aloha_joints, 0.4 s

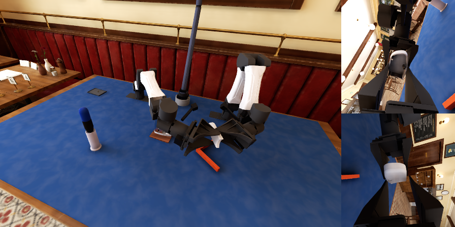R joints 40 63 40 3 47 84, 473 245 183, 9 98 -19, 10 18 98, 54. L joints -17 9 146 -67 35 105, 448 249 184, 79 -62 2, -13 -19 -97, 43. Camera 900 226 560, -77 -26 -58, -35 94 4
[-0.304, 0.162, 2.548, -1.172, 0.603, 1.828, 0.57, 0.702, 1.096, 0.690, 0.054, 0.814, 1.470, 0.72]

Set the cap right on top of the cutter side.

[-0.304, 0.162, 2.548, -1.170, 0.601, 1.829, 0.53, 0.702, 1.096, 0.697, 0.053, 0.818, 1.471, 0.59]
